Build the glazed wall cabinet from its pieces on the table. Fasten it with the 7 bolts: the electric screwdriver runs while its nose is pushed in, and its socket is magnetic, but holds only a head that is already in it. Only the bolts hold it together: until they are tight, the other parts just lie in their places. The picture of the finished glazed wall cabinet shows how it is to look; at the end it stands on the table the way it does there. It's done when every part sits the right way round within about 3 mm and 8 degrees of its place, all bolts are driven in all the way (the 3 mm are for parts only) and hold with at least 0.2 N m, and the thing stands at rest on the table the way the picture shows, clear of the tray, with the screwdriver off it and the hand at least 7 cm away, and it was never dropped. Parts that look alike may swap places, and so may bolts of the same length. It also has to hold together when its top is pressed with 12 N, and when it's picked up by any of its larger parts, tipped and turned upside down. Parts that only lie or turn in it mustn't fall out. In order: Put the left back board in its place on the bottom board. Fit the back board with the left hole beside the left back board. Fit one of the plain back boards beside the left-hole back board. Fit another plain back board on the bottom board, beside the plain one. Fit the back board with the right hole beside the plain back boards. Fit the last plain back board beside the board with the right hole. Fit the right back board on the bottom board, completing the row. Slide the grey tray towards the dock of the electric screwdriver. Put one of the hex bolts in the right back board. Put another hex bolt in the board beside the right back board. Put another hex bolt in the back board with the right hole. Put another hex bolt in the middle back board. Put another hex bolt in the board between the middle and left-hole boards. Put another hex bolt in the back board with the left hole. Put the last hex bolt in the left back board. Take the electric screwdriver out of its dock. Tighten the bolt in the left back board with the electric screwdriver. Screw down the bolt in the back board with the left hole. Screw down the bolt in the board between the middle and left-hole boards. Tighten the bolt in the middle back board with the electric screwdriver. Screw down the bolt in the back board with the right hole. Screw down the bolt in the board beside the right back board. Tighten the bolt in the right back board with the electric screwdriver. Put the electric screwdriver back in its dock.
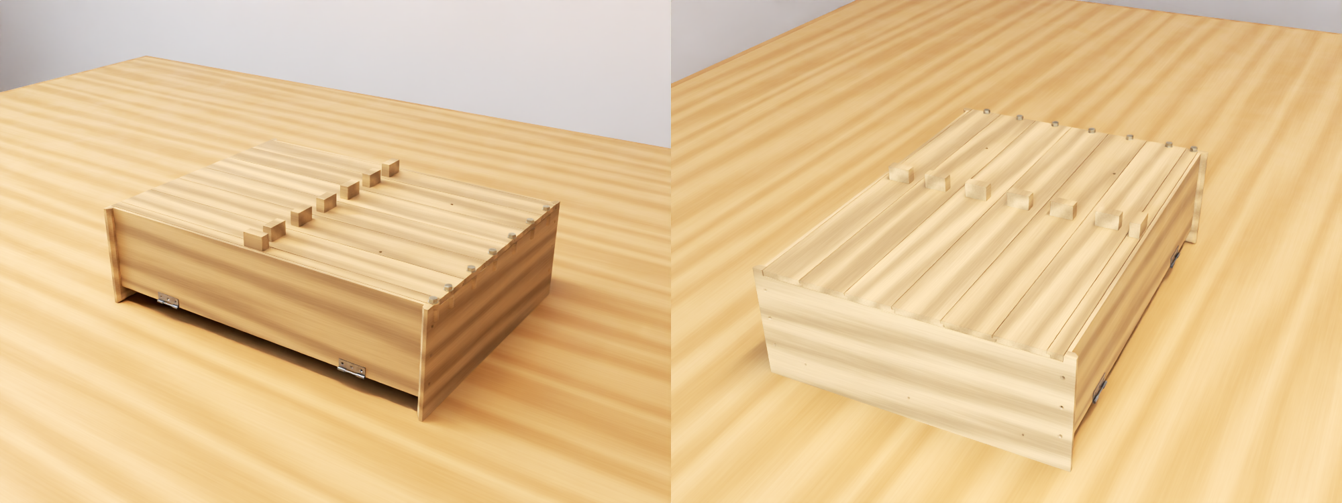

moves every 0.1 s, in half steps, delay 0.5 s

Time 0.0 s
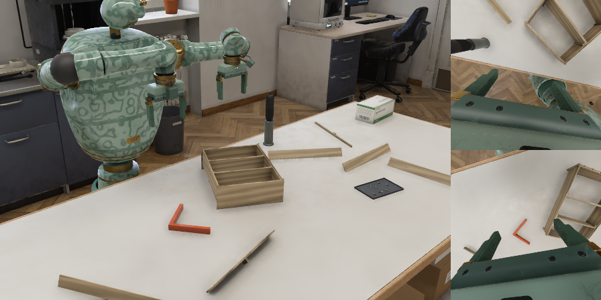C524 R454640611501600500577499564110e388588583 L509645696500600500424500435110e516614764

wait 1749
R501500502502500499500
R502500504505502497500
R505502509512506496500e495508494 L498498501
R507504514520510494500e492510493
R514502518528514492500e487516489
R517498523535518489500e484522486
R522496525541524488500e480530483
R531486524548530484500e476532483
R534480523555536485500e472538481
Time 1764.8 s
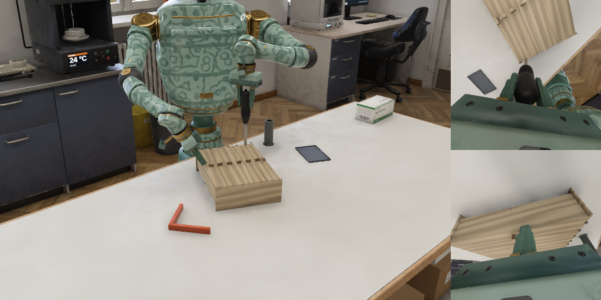C524 R483688632550586513475500597000e414625682 L521648674500600500410500544035e581611710

hold
hold
hold
hold
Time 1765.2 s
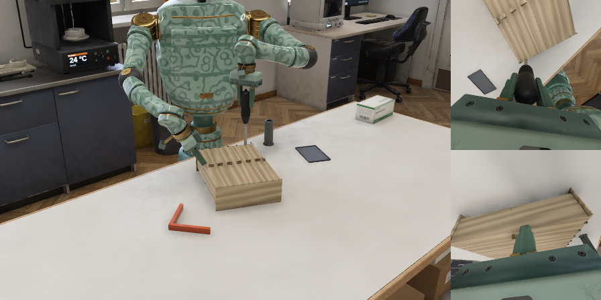C524 R483688632550586513475500597000e414625682 L521648674500600500410500544035e581611710

hold
hold
hold
hold
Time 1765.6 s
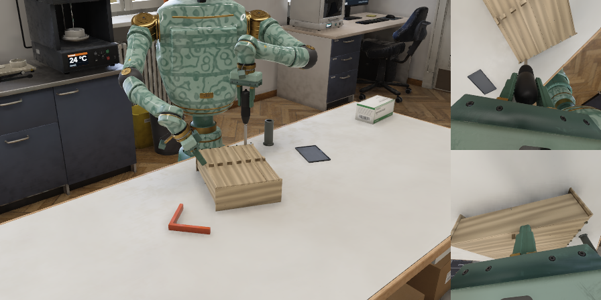C524 R483688632550586513475500597000e414625682 L521648674500600500410500544035e581611710

hold
hold
hold
hold
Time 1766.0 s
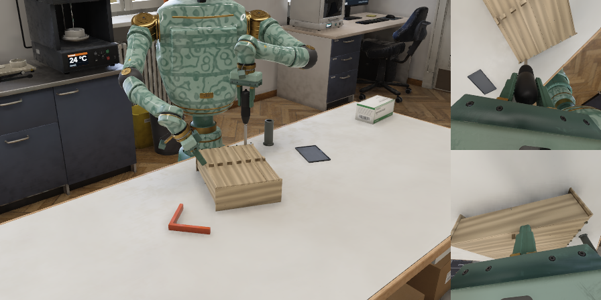C524 R483688632550586513475500597000e414625682 L521648674500600500410500544035e581611710

hold
hold
hold
hold
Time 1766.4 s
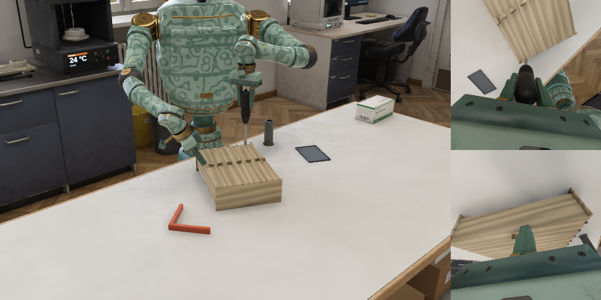C524 R483688632550586513475500597000e414625682 L521648674500600500410500544035e581611710

hold
hold
hold
hold
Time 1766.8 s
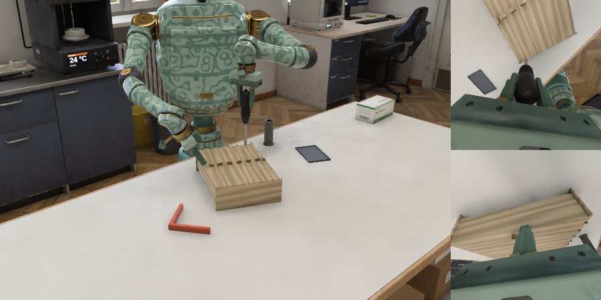C524 R483688632550586513475500597000e414625682 L521648674500600500410500544035e581611710

hold
hold
hold
hold
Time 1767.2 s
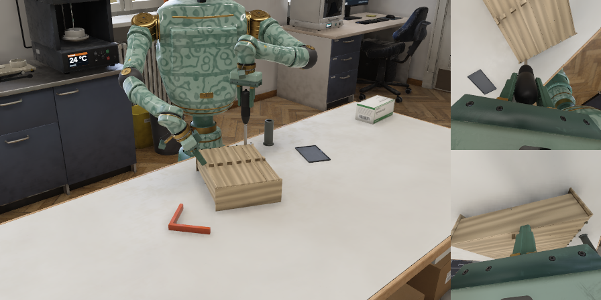C524 R483688632550586513475500597000e414625682 L521648674500600500410500544035e581611710

hold
hold
hold
hold
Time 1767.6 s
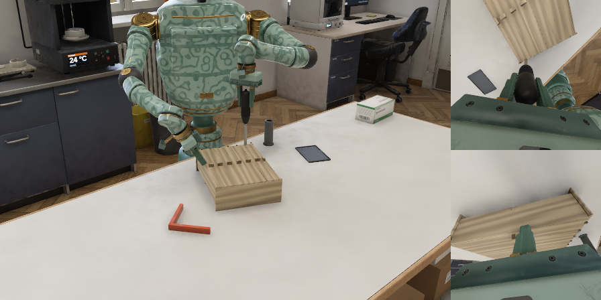C524 R483688632550586513475500597000e414625682 L521648674500600500410500544035e581611710

hold
hold
hold
hold
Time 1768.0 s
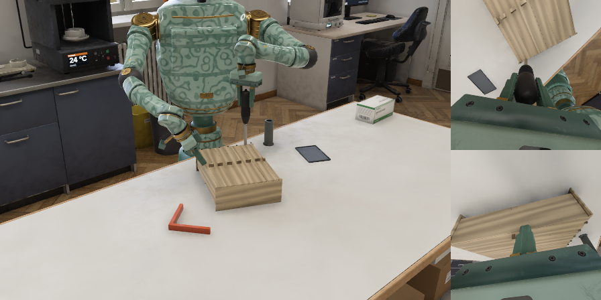C524 R483688632550586513475500597000e414625682 L521648674500600500410500544035e581611710

hold
hold
hold
hold
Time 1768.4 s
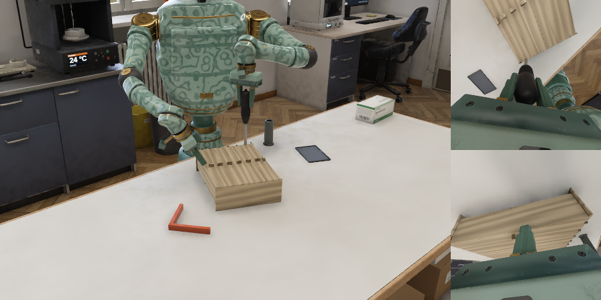C524 R483688632550586513475500597000e414625682 L521648674500600500410500544035e581611710

hold
hold
hold
hold
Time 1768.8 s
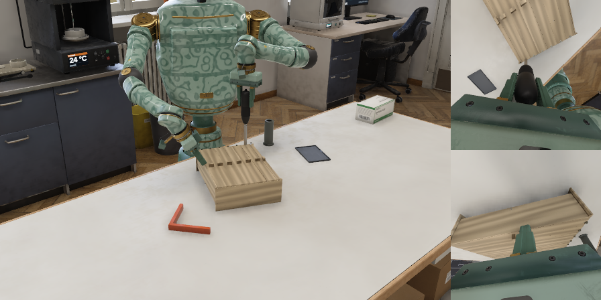C524 R483688632550586513475500597000e414625682 L521648674500600500410500544035e581611710

hold
hold
hold
hold
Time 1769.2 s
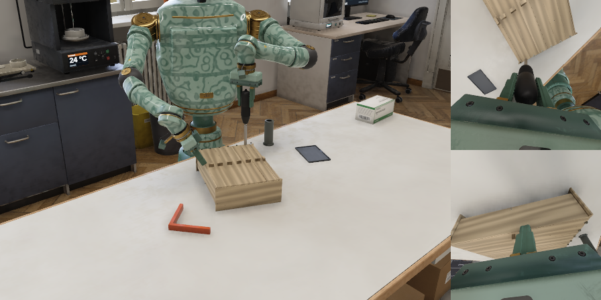C524 R483688632550586513475500597000e414625682 L521648674500600500410500544035e581611710

hold
hold
hold
hold
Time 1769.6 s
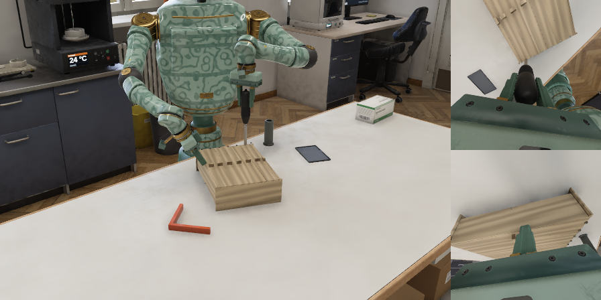C524 R483688632550586513475500597000e414625682 L521648674500600500410500544035e581611710

hold
hold
hold
hold
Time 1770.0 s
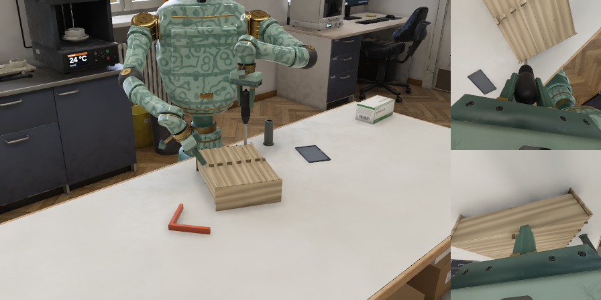C524 R483688632550586513475500597000e414625682 L521648674500600500410500544035e581611710

hold
hold
hold
hold
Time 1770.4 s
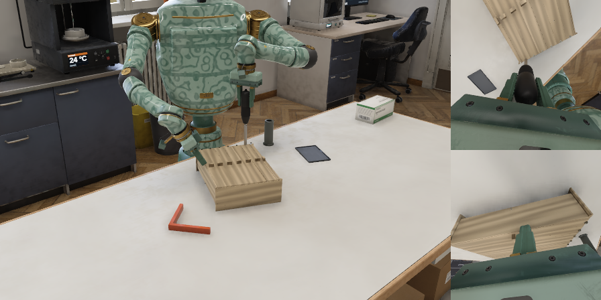C524 R483688632550586513475500597000e414625682 L521648674500600500410500544035e581611710

hold
hold
hold
hold
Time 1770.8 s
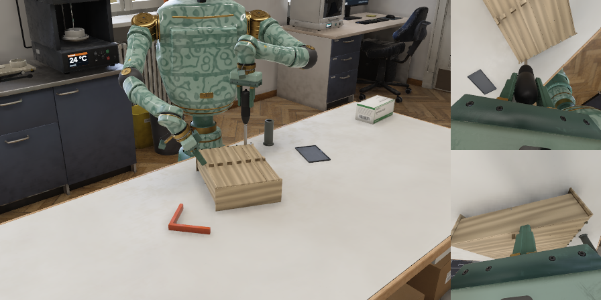C524 R483688632550586513475500597000e414625682 L521648674500600500410500544035e581611710

hold
hold
hold
hold
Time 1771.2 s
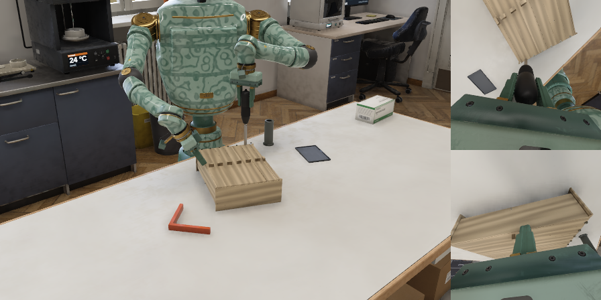C524 R483688632550586513475500597000e414625682 L521648674500600500410500544035e581611710

hold
hold
hold
hold
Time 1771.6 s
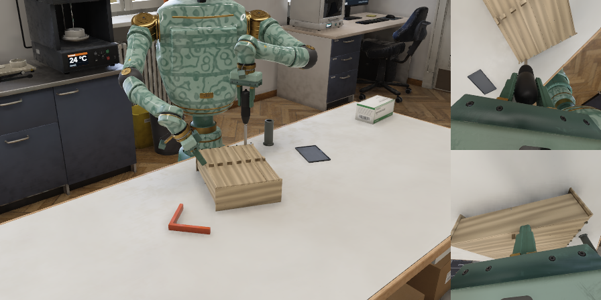C524 R483688632550586513475500597000e414625682 L521648674500600500410500544035e581611710

hold
hold
hold
hold
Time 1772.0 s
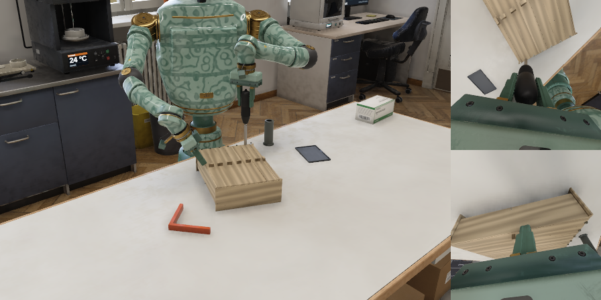C524 R483688632550586513475500597000e414625682 L521648674500600500410500544035e581611710

hold
hold
hold
hold
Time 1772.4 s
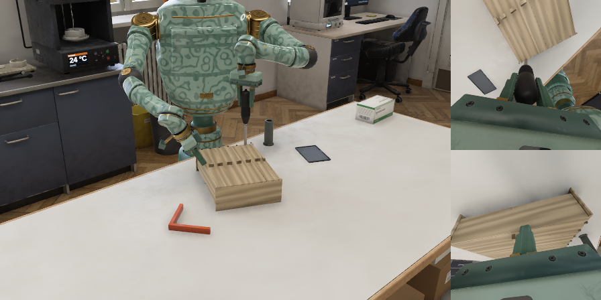C524 R483688632550586513475500597000e414625682 L521648674500600500410500544035e581611710

hold
hold
hold
hold
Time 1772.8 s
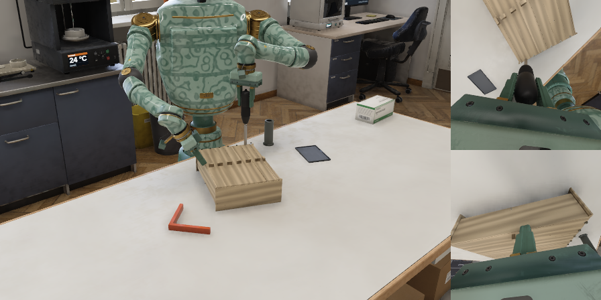C524 R483688632550586513475500597000e414625682 L521648674500600500410500544035e581611710

hold
hold
hold
hold
